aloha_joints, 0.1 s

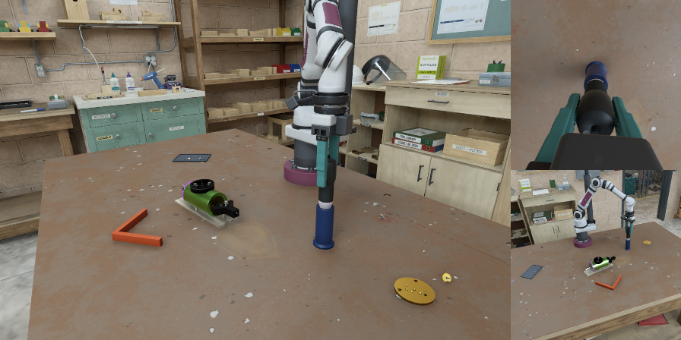R joints -54 28 96 -18 65 -74, 243 337 164, 0 0 -100, 94 35 0, 37. Camera 679 774 408, -48 -80 -35, -85 52 -3
[-0.946, 0.491, 1.682, -0.309, 1.138, -1.285, 0.47]

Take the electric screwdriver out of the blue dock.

[-0.946, 0.470, 1.664, -0.325, 1.184, -1.300, 0.34]
